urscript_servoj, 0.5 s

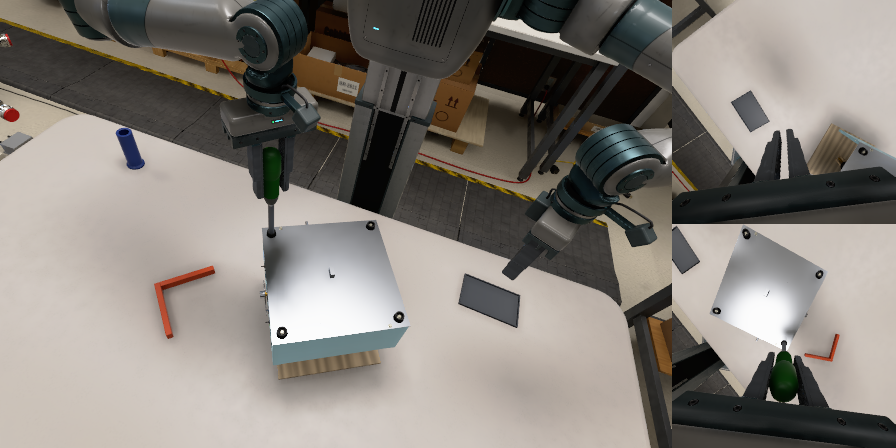R joints 79 33 -76 117 -95 101 34, 522 -121 336, -1 0 -100, 74 -67 0, 35. L joints 82 65 -90 127 83 -86 129, 467 329 279, 0 0 -100, 91 -41 0, 11. Torso joints 839. Base. Camera 932 75 805, -62 -11 -77, -32 94 13
servoj([1.3838, 0.5715, -1.3223, 2.0377, -1.6499, 1.7712, 0.5986]) # right
rq_move(186) # right
servoj([1.4323, 1.1272, -1.5728, 2.2226, 1.4428, -1.5042, 2.2469]) # left
rq_move(234) # left
set_torso([0.839])
set_base([0.000, 0.000, 0.0000])

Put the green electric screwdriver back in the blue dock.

servoj([1.4407, 0.5764, -1.3558, 2.0448, -1.6095, 1.7489, 0.6142]) # right
rq_move(206) # right
servoj([1.4314, 1.1277, -1.5733, 2.2236, 1.4414, -1.5034, 2.2474]) # left
set_base([0.000, 0.000, 0.0003])
